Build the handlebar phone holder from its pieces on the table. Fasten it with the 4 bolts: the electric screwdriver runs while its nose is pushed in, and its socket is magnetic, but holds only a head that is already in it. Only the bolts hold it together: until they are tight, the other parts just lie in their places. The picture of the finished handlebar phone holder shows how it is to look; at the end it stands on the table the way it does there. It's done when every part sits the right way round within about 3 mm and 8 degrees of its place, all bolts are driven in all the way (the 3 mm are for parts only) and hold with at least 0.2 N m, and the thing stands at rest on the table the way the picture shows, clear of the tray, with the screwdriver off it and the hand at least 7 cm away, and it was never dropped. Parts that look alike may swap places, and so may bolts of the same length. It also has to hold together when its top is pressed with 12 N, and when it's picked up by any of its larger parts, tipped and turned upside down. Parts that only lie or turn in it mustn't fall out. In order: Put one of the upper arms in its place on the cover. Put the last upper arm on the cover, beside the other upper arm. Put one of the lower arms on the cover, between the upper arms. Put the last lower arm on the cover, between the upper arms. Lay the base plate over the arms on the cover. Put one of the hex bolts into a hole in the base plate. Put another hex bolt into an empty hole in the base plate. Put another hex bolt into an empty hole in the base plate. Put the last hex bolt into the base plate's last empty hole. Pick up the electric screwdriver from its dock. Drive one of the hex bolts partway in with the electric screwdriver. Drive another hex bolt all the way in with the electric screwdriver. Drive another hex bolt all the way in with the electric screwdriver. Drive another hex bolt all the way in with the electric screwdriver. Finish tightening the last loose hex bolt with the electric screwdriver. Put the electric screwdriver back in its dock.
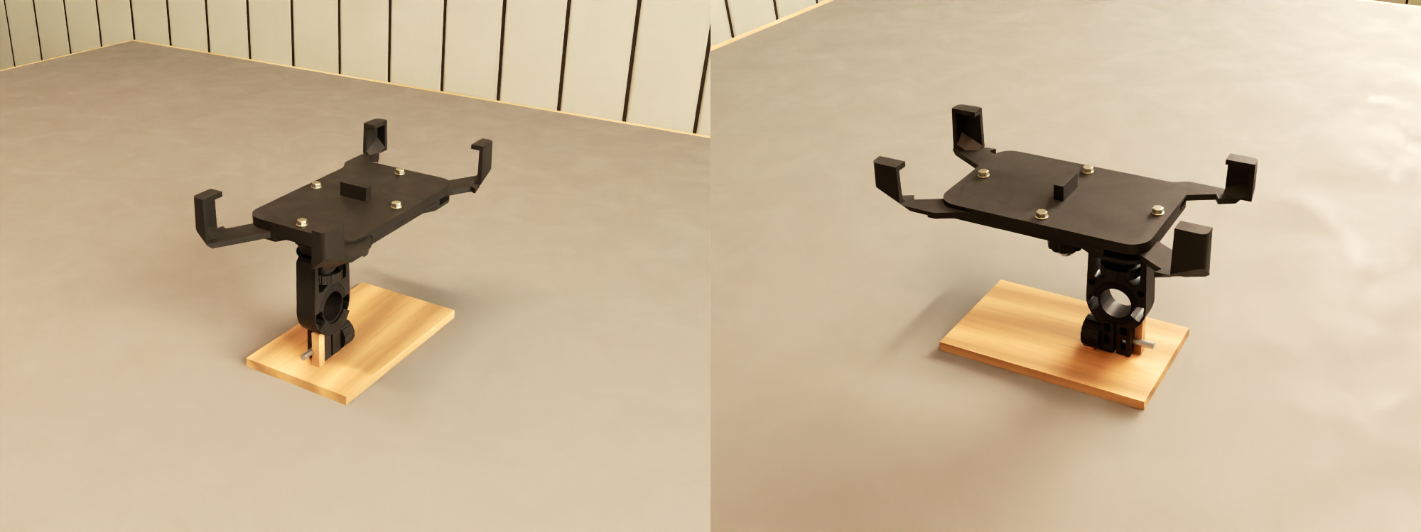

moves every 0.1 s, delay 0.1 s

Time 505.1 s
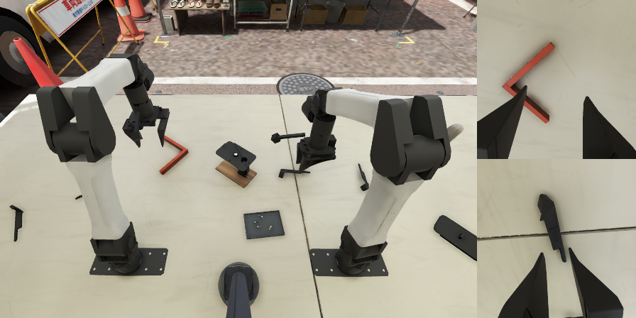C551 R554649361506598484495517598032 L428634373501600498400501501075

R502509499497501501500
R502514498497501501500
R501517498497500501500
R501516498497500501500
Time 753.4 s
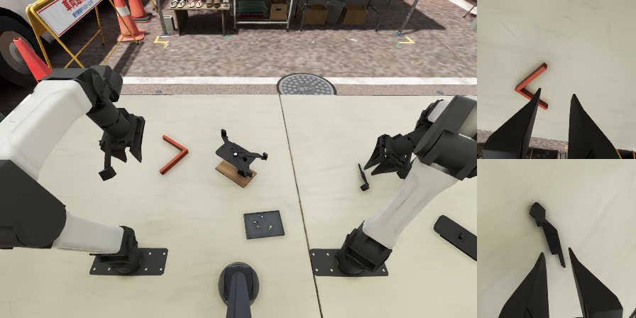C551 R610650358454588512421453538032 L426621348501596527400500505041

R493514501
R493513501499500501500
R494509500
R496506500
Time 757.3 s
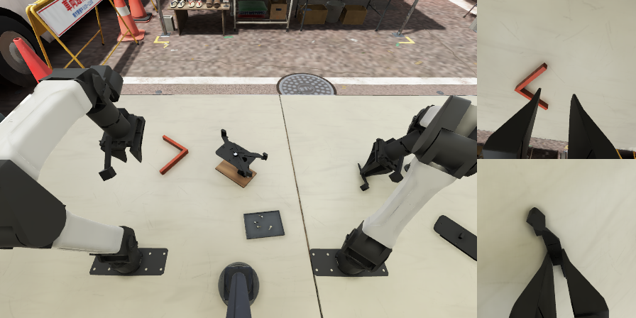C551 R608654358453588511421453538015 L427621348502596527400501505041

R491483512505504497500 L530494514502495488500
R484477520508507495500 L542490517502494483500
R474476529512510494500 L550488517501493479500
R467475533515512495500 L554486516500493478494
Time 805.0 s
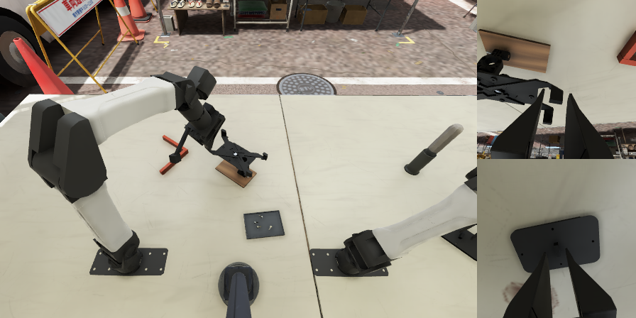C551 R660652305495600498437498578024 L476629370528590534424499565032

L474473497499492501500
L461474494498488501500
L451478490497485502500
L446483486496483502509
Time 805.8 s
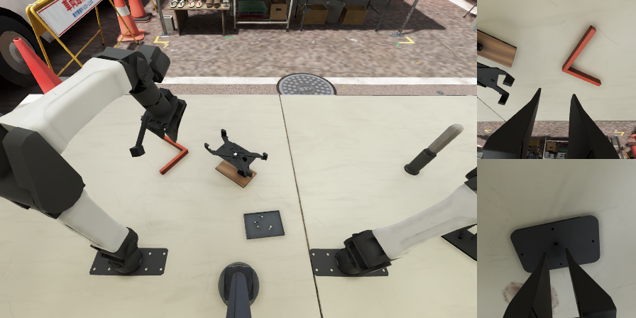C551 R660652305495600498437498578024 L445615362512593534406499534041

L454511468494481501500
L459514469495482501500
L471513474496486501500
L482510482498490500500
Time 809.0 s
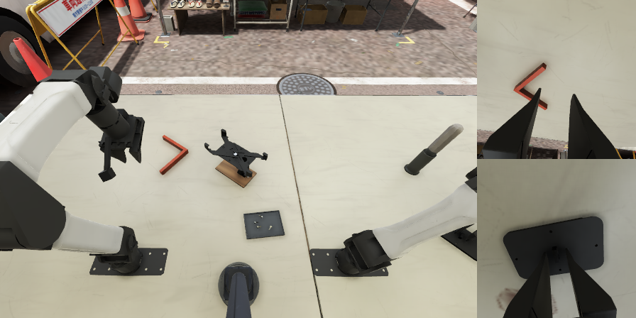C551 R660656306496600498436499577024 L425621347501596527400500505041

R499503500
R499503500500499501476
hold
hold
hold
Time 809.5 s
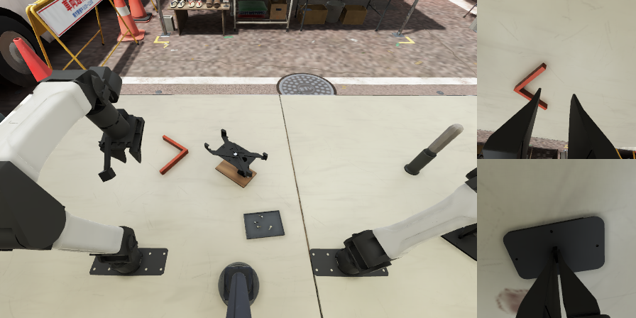C551 R661656306496600498436498577005 L425621347501596527400500505041

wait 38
R499501501
R498495502500500500500
R495489505
R488484513500499499500
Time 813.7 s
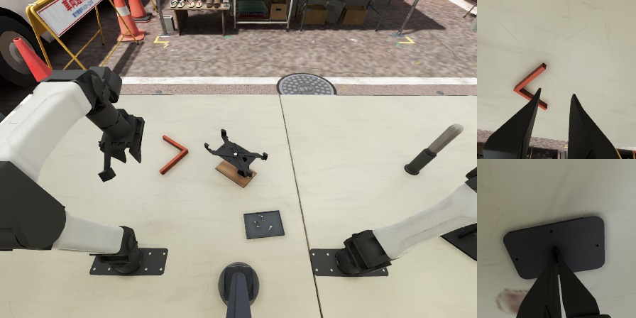C551 R659655307495600498436498577004 L425621347501596527400500505041

R480482521
R469484528500498499500
R460489531500497499500
R454492531500496500500
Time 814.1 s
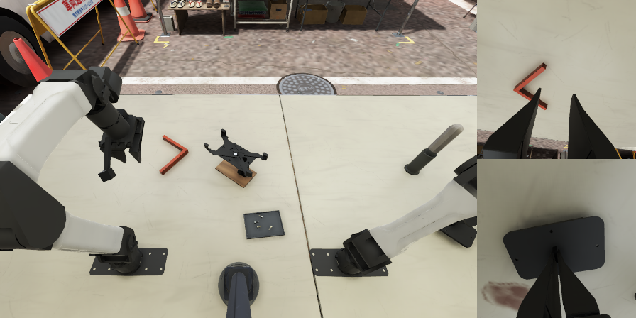C551 R651650315496600498434499575004 L425621347501596527400500505041

R450493528500497500500
R449493525500497500500
R448493522499497500500
R447491519499496500500
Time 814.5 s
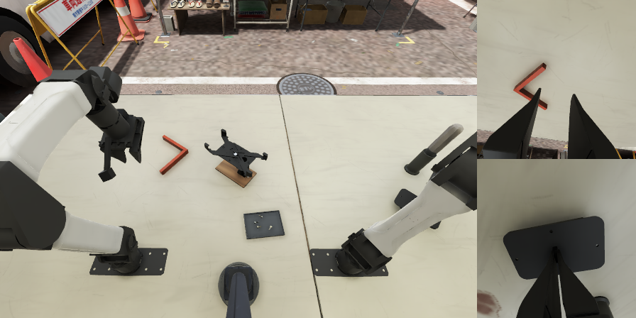C551 R633648326496600498431499572004 L425621347501596527400500505041

R445491517499496500500
R444493514499496500500
R444496512499496500500
R444498513499496500500
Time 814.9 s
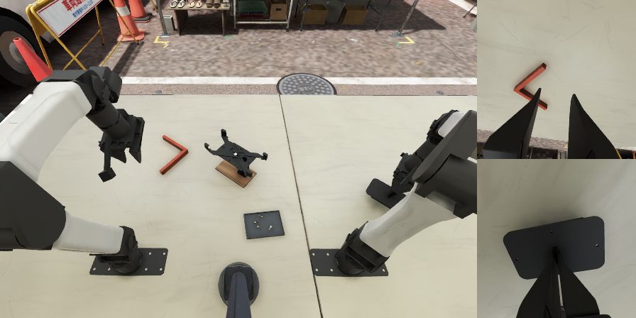C551 R613646333497600497427500568004 L425621347501596527400500505041

R443499514499495499500
R442499516499495499500
R440500516499495500500
R443502516499495500500
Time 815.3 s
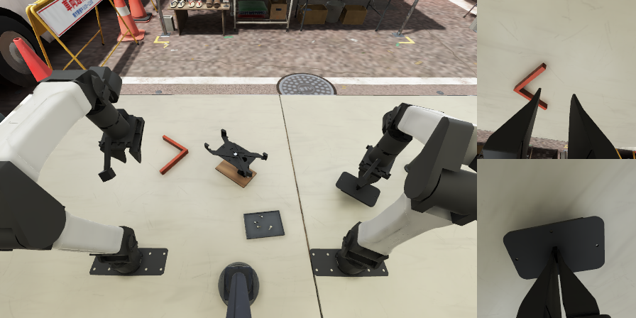C551 R589646341498600496421501562004 L425621347501596527400500505041

R445504514499495499500
R447507513498496499500
R448509513499496499500
R446509513499496499500
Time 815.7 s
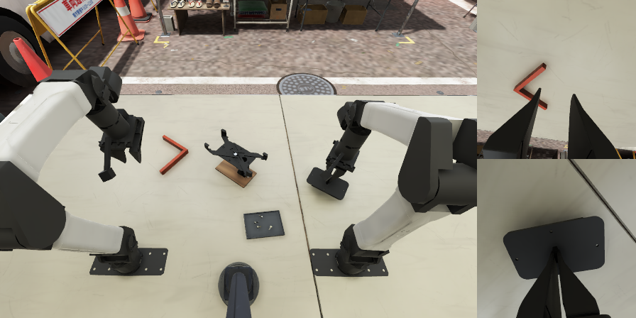C551 R571648346499600494418502557004 L425621347501596527400500505041

R444509511500496499500
R444509508500496499500
R450510505500496499500
R463512502
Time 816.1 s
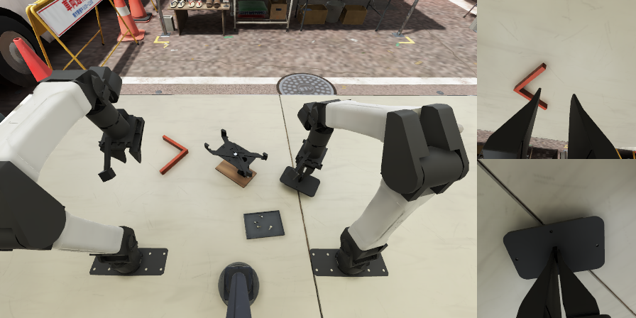C551 R551651349500600494415503552004 L425621347501596527400500505041

R476513500499499500500
R488512500
R495511501
R498509500500500500500
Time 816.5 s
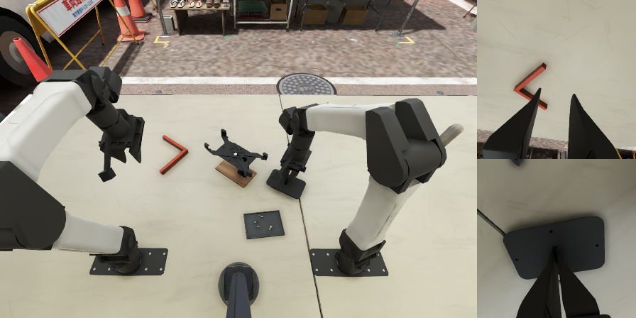C551 R543656350501600494414504551004 L425621347501596527400500505041

R499506499
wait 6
R500503500
R501503500500500500516
R500502500
hold
hold
hold
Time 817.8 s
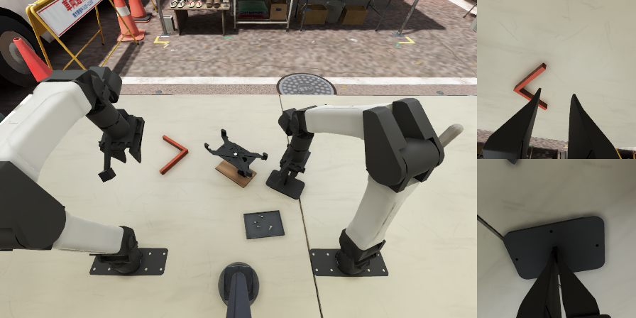C551 R543657350501600494414504551006 L425621347501596527400500505041

hold
hold
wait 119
R500498500 L501495502501500500500
R501492501501500500500 L503487505502501500500
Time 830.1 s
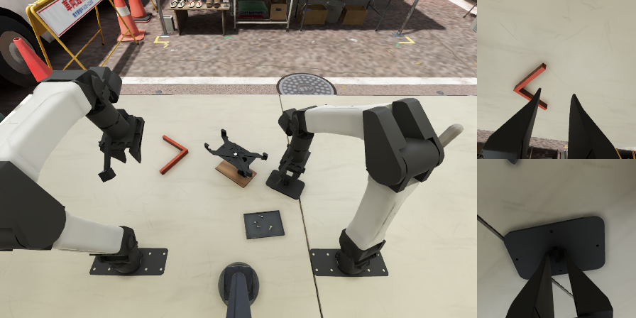C551 R543657350501600494414504551020 L425621347501596527400500505041

R504485502 L504473510505501500500
R507477504502499501500 L507459514508502500500
R517472507503498501500 L510450515510502499500
R530471509505497501500 L513448514512502499484
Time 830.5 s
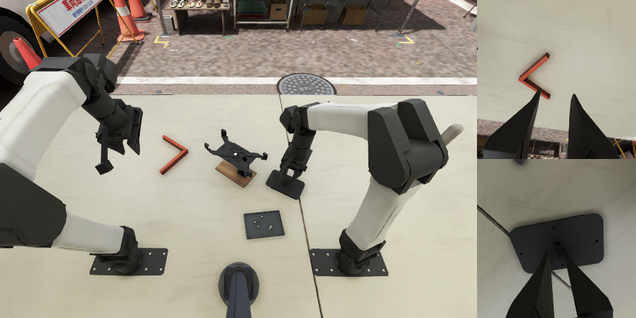C551 R545651350501600494414503550020 L427610352502594535400499507041

R541471507506496501500 L516447514514503499500
R548472504507495501520 L521445517516504498500
R551472499508494500500 L526445521517504496500
R551470495508494499500 L530449524518505495500
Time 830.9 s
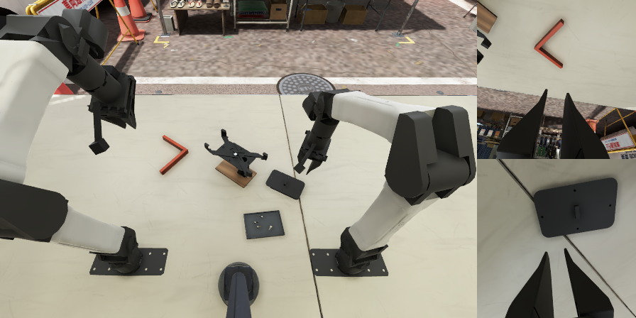C551 R558642352499600501412499547031 L433592357505586550401499511025

R551470490507494498500 L535455524516505495500
R550471487506494497500 L540460524514506494500
R550471483507494496500 L545466522512506493500
R548471480507494495500 L549472518509507493500
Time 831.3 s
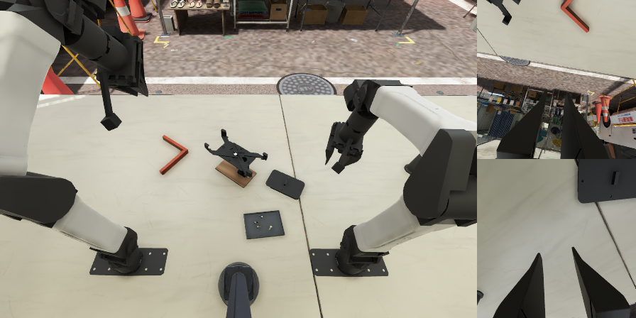C551 R577632350501599511408496540040 L446574366515573567402503518025

R540475479505495495500 L553480515507507494500
R528482482503496496500 L557488514505508494500
R517490488502498497500 L559498511502508494500
R508495494 L561505509499508495500
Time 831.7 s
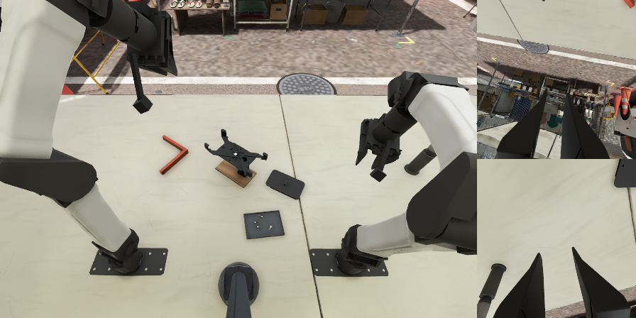C551 R592623343506598518406499534040 L465566373527564572404509528025

L559512506497507497500
L557518503495507499500
L555525498494507500500
L554530495493506501500
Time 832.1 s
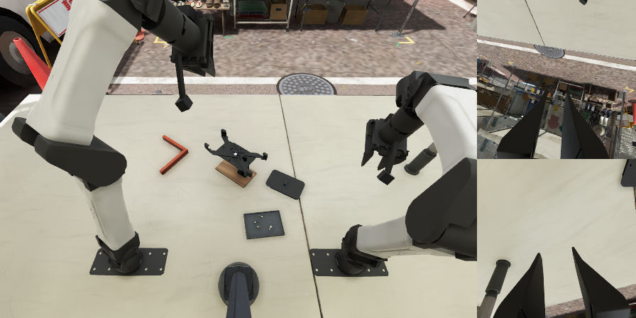C551 R594622342507598519406500533040 L490571375538565565409515538025

L551535490492506503500
L550539488492505504500
L546543485492505505500
L543543484492505505500
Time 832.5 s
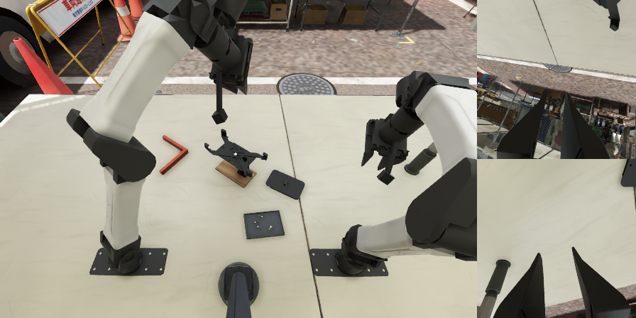C551 R594622342507598519406500533040 L509584372540573555411516543025

L539545482492505506500
L535548480492504507500
L532549479492503508500
L531549481493503508500
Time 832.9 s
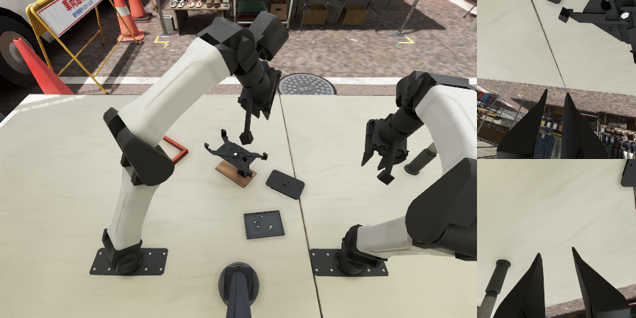C551 R594622342507598519406500533040 L523600364537581545413514547025

L530552483494503508500
L529556484494503509500
L526558484494503509500
L523558485495503508500
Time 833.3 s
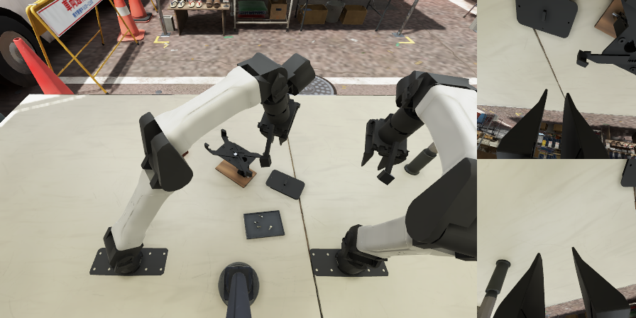C551 R594622342507598519406500533040 L533617359531587538414509549025

L518556486496502507500
L515556486496502507500
L511551487497501506500
L507543489497501505500
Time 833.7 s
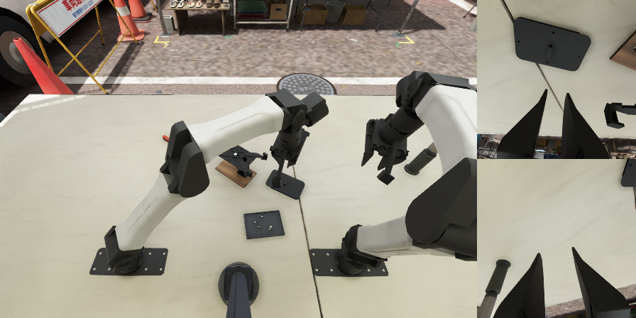C551 R594622342507598519406500533040 L540637353524592531415504552025

L503528491498501503500
L503514493500501501500
L503508495
L502504495500501500500
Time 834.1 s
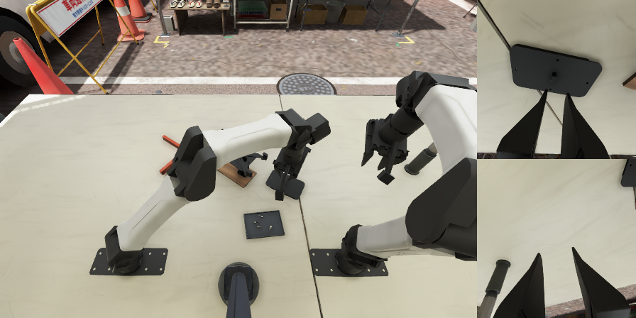C551 R594622342507598519406500533040 L543649350521593529415502553025

L502501497
hold
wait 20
L502503500500500500500
L503508500
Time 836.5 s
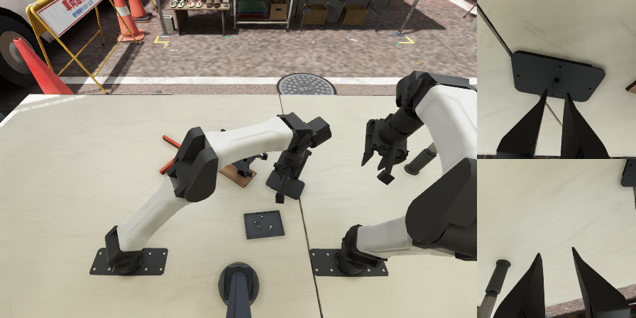C551 R594622342507598519406500533040 L543650349521593529416502554025

L504513499500500500500
L503517500
L501516500
L499513501499499502500
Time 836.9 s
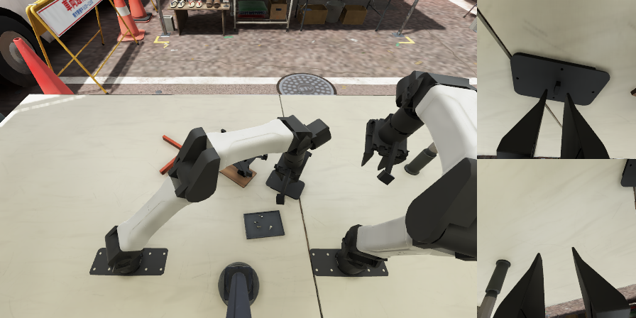C551 R594622342507598519406500533040 L544653350521593529416502553025

L499509499
hold
hold
L499505500500500501476
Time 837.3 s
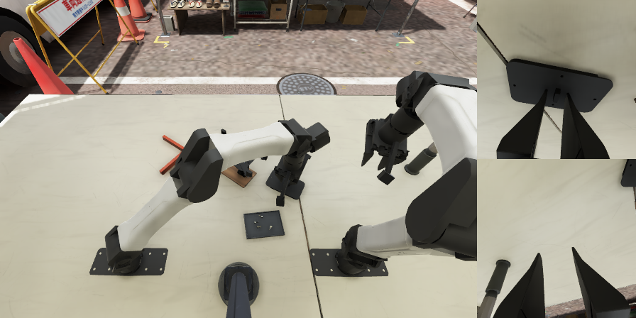C551 R594622342507598519406500533040 L544655350520594529415502553025

hold
hold
hold
hold
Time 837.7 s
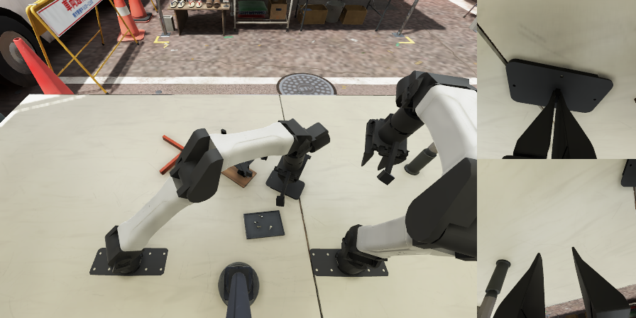C551 R594622342507598519406500533040 L544655350520594529415502553005

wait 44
L499503499
L501498497
L502491496
L506476491500500500500
L510463485501501498500
